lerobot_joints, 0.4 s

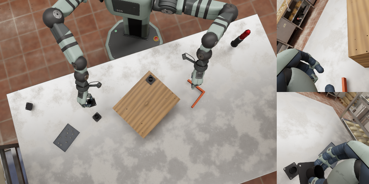R joints 121 17 49 82 43 3 -1, 646 -100 188, 7 26 -96, 96 -27 0, 18, tips 12 23 104, 20 53 105, 6 55 106, -8 36 47. L joints 171 83 34 117 80 5 -53, 433 422 243, 0 1 -100, -99 -14 0, 16, tips 14 -19 91, 14 -59 92, 6 -36 62, -8 -34 55. Torso joints 680. Base. Camera 723 191 1418, -15 -3 -99, -20 98 0
{"right_j1.pos": 120.6, "right_j2.pos": 16.8, "right_j3.pos": 48.9, "right_j4.pos": 82.5, "right_j5.pos": 43.0, "right_j6.pos": 2.7, "right_j7.pos": -0.7, "right_grip.pos": 22, "right_thumb_x.pos": 11.5, "right_thumb_y.pos": 23.5, "right_thumb_z.pos": 104.0, "right_index_x.pos": 20.2, "right_index_y.pos": 53.3, "right_index_z.pos": 105.1, "right_middle_x.pos": 5.6, "right_middle_y.pos": 54.6, "right_middle_z.pos": 105.8, "right_ring_x.pos": -8.5, "right_ring_y.pos": 35.7, "right_ring_z.pos": 47.3, "left_j1.pos": 171.1, "left_j2.pos": 83.1, "left_j3.pos": 34.2, "left_j4.pos": 116.6, "left_j5.pos": 80.1, "left_j6.pos": 5.2, "left_j7.pos": -52.8, "left_grip.pos": 19, "left_thumb_x.pos": 14.3, "left_thumb_y.pos": -19.5, "left_thumb_z.pos": 90.7, "left_index_x.pos": 14.0, "left_index_y.pos": -59.0, "left_index_z.pos": 92.1, "left_middle_x.pos": 5.6, "left_middle_y.pos": -36.3, "left_middle_z.pos": 62.1, "left_ring_x.pos": -8.2, "left_ring_y.pos": -33.8, "left_ring_z.pos": 55.4, "t1.pos": 679.7, "forward.pos": 0.0, "left.pos": 0.0, "turn_left.pos": 0.0}

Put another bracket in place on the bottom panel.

{"right_j1.pos": 117.4, "right_j2.pos": 6.9, "right_j3.pos": 50.3, "right_j4.pos": 72.6, "right_j5.pos": 34.9, "right_j6.pos": -5.9, "right_j7.pos": -10.8, "right_grip.pos": 3, "right_thumb_x.pos": 13.5, "right_thumb_y.pos": 30.5, "right_thumb_z.pos": 103.0, "right_index_x.pos": 19.8, "right_index_y.pos": 48.9, "right_index_z.pos": 103.7, "right_middle_x.pos": 5.1, "right_middle_y.pos": 51.3, "right_middle_z.pos": 104.5, "right_ring_x.pos": -8.5, "right_ring_y.pos": 35.7, "right_ring_z.pos": 47.2, "left_j1.pos": 171.1, "left_j2.pos": 83.1, "left_j3.pos": 34.2, "left_j4.pos": 116.6, "left_j5.pos": 80.1, "left_j6.pos": 5.1, "left_j7.pos": -52.7, "left_grip.pos": 19, "left_thumb_x.pos": 14.3, "left_thumb_y.pos": -19.4, "left_thumb_z.pos": 90.6, "left_index_x.pos": 14.0, "left_index_y.pos": -59.1, "left_index_z.pos": 92.1, "left_middle_x.pos": 5.6, "left_middle_y.pos": -36.3, "left_middle_z.pos": 62.2, "left_ring_x.pos": -8.2, "left_ring_y.pos": -33.8, "left_ring_z.pos": 55.0, "t1.pos": 679.8, "forward.pos": -0.2, "left.pos": 0.1, "turn_left.pos": 0.0}
